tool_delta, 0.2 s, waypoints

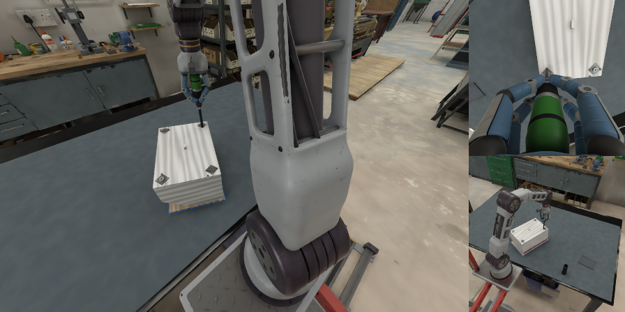R -135 274 570, -2 100 -1, -98 -2 -19, 4, tips 19 -10 145, 18 10 145, -18 12 145, -18 -11 145. Base. Camera 570, 0 72 70, 100 0 0

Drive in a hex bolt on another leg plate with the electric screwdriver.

R501502495500500500496t497526484i505464475m505462474r505538474 B500500500
